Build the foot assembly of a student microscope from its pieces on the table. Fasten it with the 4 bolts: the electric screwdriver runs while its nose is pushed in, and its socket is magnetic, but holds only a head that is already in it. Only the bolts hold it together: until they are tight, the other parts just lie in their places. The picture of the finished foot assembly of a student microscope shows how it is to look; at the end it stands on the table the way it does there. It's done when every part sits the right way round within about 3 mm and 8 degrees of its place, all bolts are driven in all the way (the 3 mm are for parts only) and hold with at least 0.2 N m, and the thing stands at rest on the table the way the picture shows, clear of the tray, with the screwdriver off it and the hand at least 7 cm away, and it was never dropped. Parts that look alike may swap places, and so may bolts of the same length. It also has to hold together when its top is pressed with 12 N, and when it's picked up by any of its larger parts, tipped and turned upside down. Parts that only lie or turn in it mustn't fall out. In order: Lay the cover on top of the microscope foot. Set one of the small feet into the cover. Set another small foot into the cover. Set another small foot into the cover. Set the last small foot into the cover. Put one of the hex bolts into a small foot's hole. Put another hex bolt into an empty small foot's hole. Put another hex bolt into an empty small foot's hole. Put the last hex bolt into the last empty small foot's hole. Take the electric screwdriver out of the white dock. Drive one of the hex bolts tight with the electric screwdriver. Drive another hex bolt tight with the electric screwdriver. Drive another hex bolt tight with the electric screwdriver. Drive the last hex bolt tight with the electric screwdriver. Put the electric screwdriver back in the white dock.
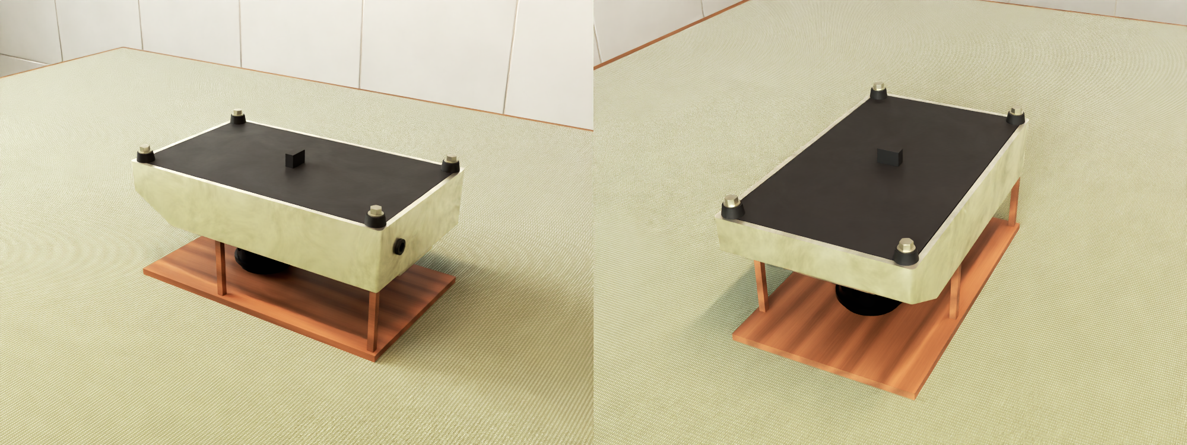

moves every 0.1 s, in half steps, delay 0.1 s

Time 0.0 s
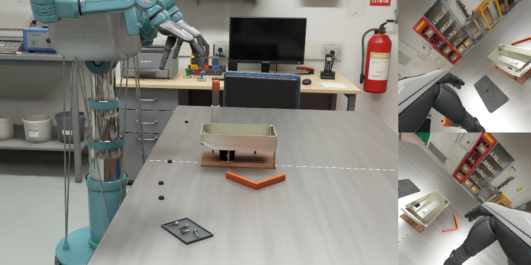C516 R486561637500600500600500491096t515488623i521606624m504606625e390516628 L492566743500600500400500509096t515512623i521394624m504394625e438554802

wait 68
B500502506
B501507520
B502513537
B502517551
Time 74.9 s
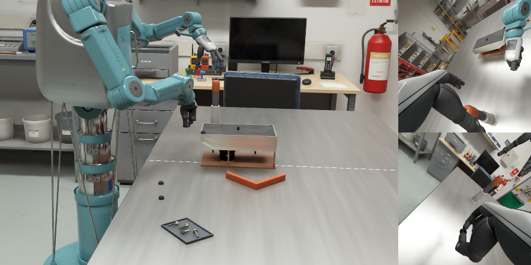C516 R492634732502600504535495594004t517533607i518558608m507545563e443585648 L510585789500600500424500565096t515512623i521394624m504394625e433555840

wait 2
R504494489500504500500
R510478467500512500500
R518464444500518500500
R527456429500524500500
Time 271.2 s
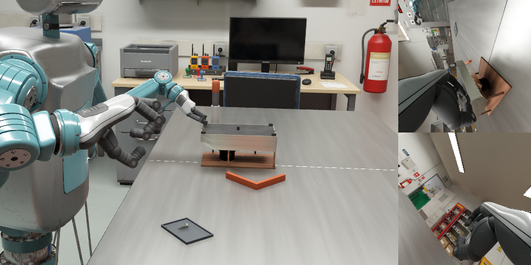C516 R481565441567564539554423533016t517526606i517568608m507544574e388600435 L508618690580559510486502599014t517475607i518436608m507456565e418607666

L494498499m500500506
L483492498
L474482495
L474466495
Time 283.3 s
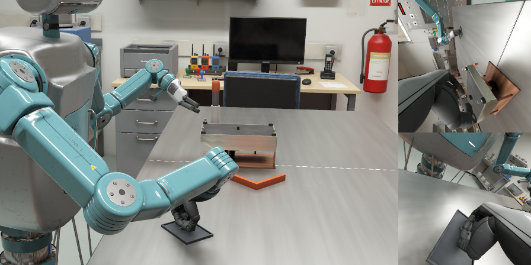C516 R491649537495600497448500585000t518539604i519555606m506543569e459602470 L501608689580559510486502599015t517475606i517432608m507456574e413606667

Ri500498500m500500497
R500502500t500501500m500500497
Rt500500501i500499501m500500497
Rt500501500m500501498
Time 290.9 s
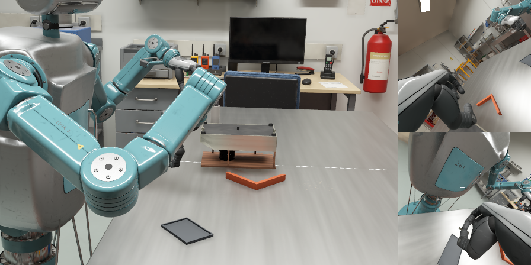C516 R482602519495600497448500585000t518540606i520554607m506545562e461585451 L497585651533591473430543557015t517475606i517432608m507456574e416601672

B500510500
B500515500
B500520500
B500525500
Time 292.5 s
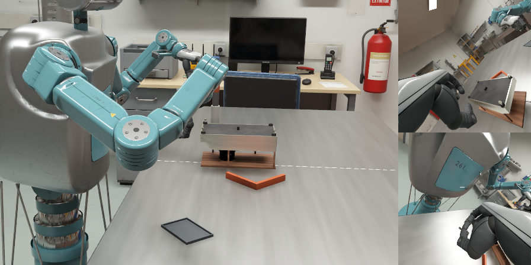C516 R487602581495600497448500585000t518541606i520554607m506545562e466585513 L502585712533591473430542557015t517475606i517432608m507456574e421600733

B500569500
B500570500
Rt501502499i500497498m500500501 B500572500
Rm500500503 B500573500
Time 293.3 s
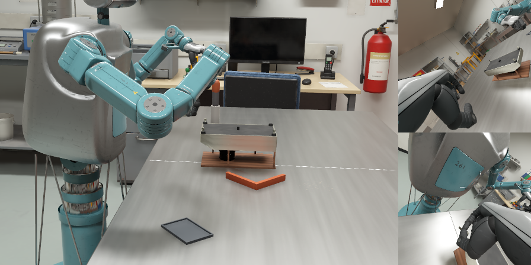C516 R492602643495600497448500585000t519540606i519554607m506544565e471585576 L507585775533591473430542557015t517475606i517432608m507456574e426600796

Rt500504498i501495497m500501499 B500574500
Rm500501498 B500574500
B500572500
Rm500500498 B500571500
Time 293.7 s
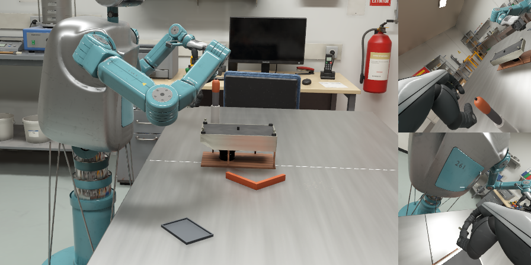C516 R495602676495600497448500585000t519540606i519554607m506545565e474585608 L509585807533591473430542557015t517475606i517432608m507456574e428600828

B500569500
B500567500
B501564500
B501562500
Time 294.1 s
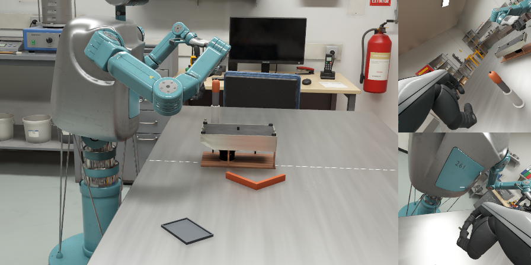C516 R497602706495600497448500585000t519540606i519554607m506545563e476585638 L512585838533591473430543557015t517475606i517432608m507456574e431600859

B500560500
B500557500
B500553500
B500549500
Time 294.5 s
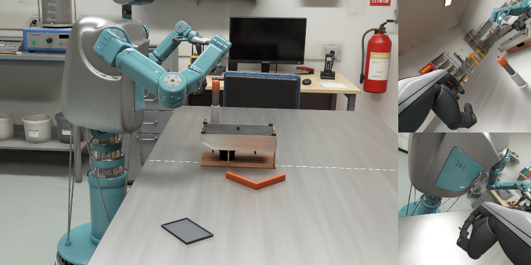C516 R499602733495600497448500585000t519540606i519554607m506545563e479585665 L514585864533590473430543557015t517475606i517432608m507456574e433600885

B500546500
B500542500
B500538500
B500533500
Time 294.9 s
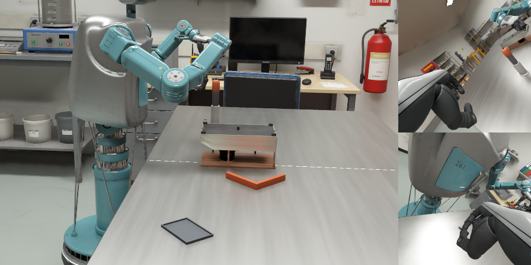C516 R501602753495600497448500585000t519540606i519554607m506545563e480585685 L516585885533590473430543557015t517475606i517432608m507456574e435600905

B500529500
B500525500
B500520500
B500515500
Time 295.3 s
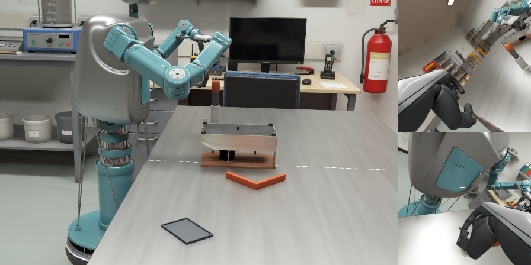C516 R502602766495600497448500585000t519540606i519554607m506545563e481585698 L517585898533590473430543557015t517475606i517432608m507456574e436601918

B500510500
B500506500
hold
hold
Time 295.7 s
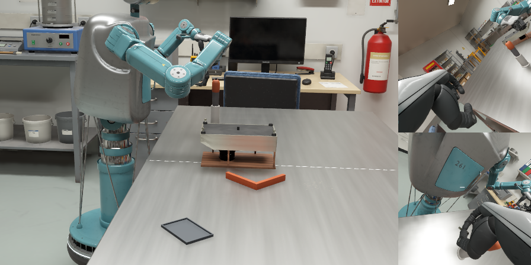C516 R502602771495600497448500585000t519540606i519554607m506545563e482585703 L517585903533590473430543557015t517475606i517432608m507456574e436601923

hold
hold
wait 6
Ri501494496
hold
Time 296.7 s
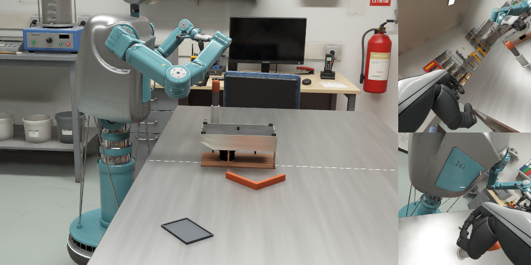C516 R502602771495600497448500585000t519540606i519554607m506545563e482585703 L517585903533591473430543557015t517475606i517432608m507456574e436601923

hold
hold
hold
hold
hold
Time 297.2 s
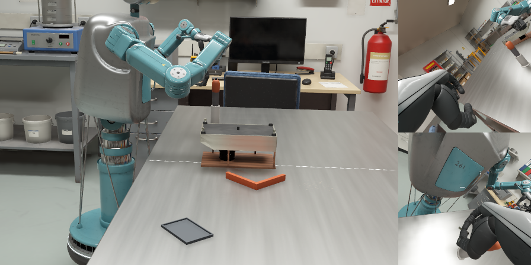C516 R502602771495600497448500585000t519540606i520554607m506545563e482585703 L517585903533591473430543557015t517475606i517432608m507456574e436601923

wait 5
R502500499500502500500
R509500486502510496500
R520500470505520494500
R527500459506528491500
R530502454507532490500
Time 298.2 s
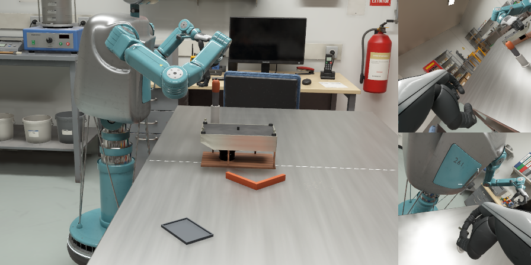C516 R505602767498600500456499590000t519540606i520554607m506545563e479585700 L517585903533590473430543557015t517475606i517432608m507456574e436601923

R530502454507536487500
R531502451507536487500
R532502453505536486500
R534502452505536486500
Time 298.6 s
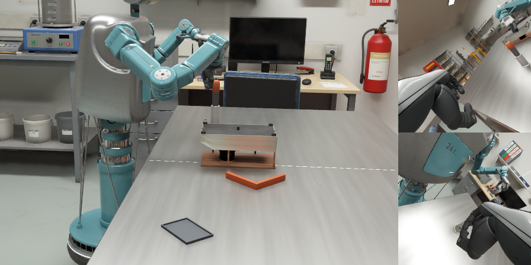C516 R512602757507600504480497598000t519540606i520554607m506545563e470585691 L517585903533590473430543557015t517475606i517432608m507456574e436601923

R534502452505538486500
R534500452503538485500
R534500452502536486500
R534500452500536487500
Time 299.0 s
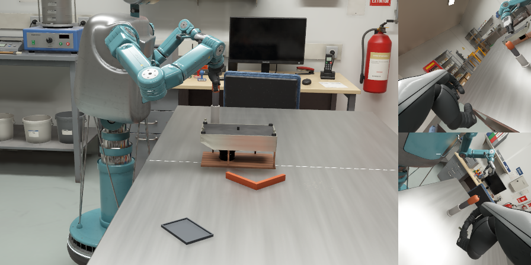C516 R520602747519598503507495600000t519540606i520554607m506545563e460583684 L517585903533590473430543557015t517475606i517432608m507456574e436601923

R534502452499536486500
R532502453499536486500
R533500455498536484500t500504499
R536500455496538485500
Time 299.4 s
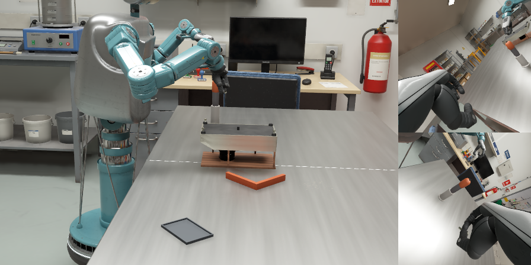C516 R527602737528596497532494595000t519540606i520554607m506545563e453581679 L517585903533590473430543557015t517475606i517432608m507456574e436601923

R536502455495538486500
R536502455493536488500
R535502453492536486500
R535500453490536487500
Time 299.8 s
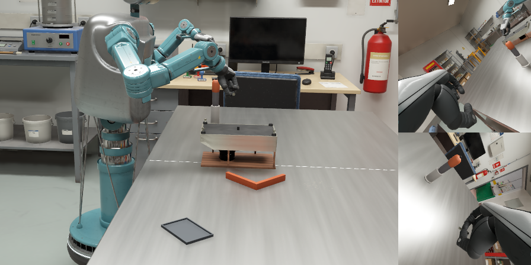C516 R535602727535593485555493583000t519540606i520554607m506545563e449580677 L517585903533590473430543557015t517475606i517432608m507456574e436601923

R536500455490538487500
R537502456490538490500
R534504456488536491500
R534504456488536491500
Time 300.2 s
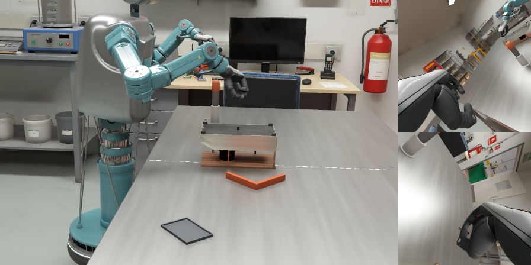C516 R542603716535588469575493566000t518540606i520554607m506545563e450581678 L517585903533591473430543557015t517475606i517432608m507456574e436601923

R534502456487538493500
R536502458487538493500
R536502458486536495500
R536502458486536498500
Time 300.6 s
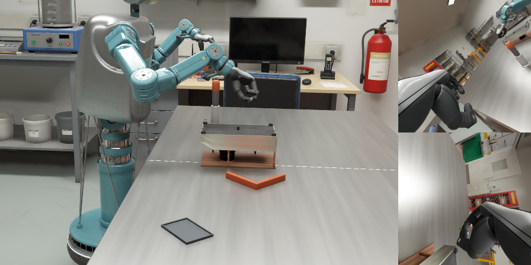C516 R549603707529583453589494545000t518540606i520554607m506545563e455585681 L517585903533591473430542557015t517475606i517432608m507456574e436600923

R536502458484538499500
R539502455484538499500
R539502452484536502500
R539504452484536502500
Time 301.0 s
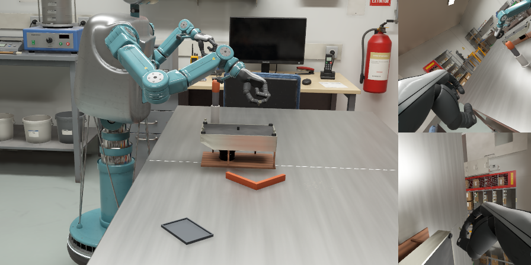C516 R556603697515578439598497520000t518540606i520554607m506545563e464587687 L517585903533591473430542557015t517475606i517432608m507456574e436600923

R538514451484536502500
R534526452486534501500
R526540458488524501500
R515546466493514500500
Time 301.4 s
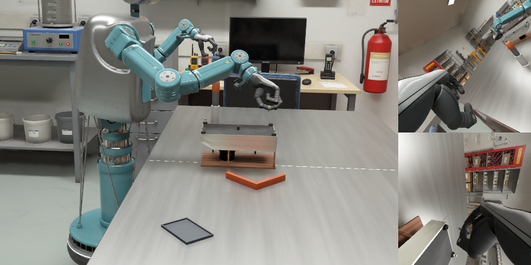C516 R563607686497571430600499495000t518540606i520554607m506545563e473587695 L517585903533591473430542557015t517475606i517432608m507456574e436600923

R507534480
hold
hold
hold
hold
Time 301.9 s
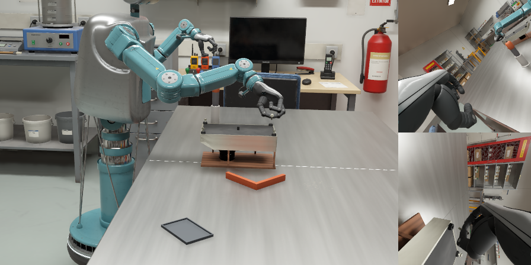C516 R564612682494570428600499491000t518541606i520554607m506545563e475588698 L517585903533591473430543557015t517475606i517432608m507456574e436600923

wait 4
R498502501502502499500
R496506501505502496500
R496510501506504495500
R497510500
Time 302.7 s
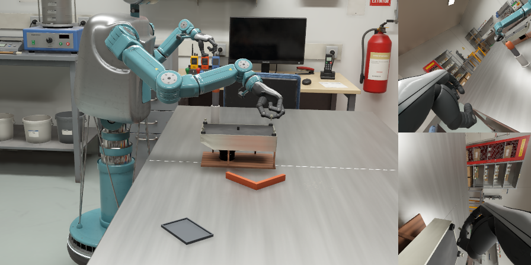C516 R564613683495571430600498490000t518541606i520554607m506545563e474589697 L517585903533591473430543557015t517475606i517432608m507456574e436601923

R500510500
R500508500
R500508500
R500506500
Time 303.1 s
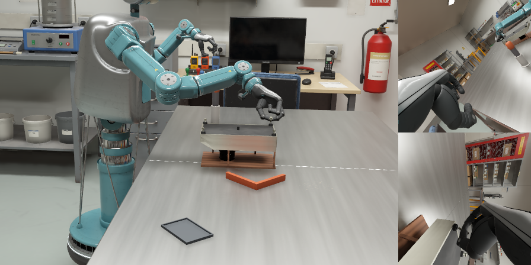C516 R563615682494572431599497489000t518541606i520554607m506545563e473590697 L517585903533591473430543557015t517475606i517432608m507456574e436601923

R501504502
R500504500
R499502498
hold
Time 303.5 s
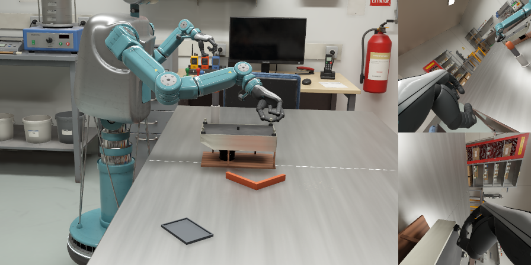C516 R564616683494572431599497489000t518541606i520554607m506545563e473590698 L517585903533591473430543557015t517475606i517432608m507456574e436601923

R500500497
R502502499493500500500
R500502500483500501500
R500502503473500501500
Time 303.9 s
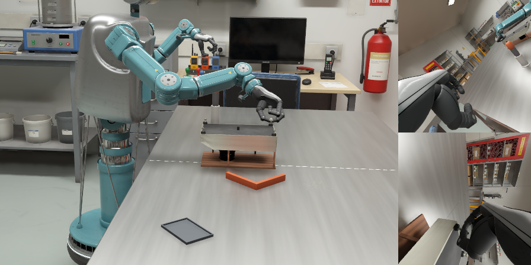C516 R564616682494569428599497489000t518541606i520554607m506545563e473590698 L517585903533591473430543557015t517475606i517432608m507456574e436601923

R499502506467500503500
R500502507465500504500
R502502506465500504500
R503502508467500503500e511500514
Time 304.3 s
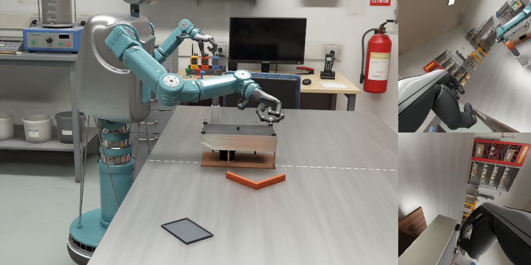C516 R563615683493551414599497490000t518541606i520554607m506545563e475592700 L517585903533591473430543557015t517475606i517432608m507456574e436601923

R503502508468500501500
R502502506470500503500
R500504507471500505500
R501504504480500503500
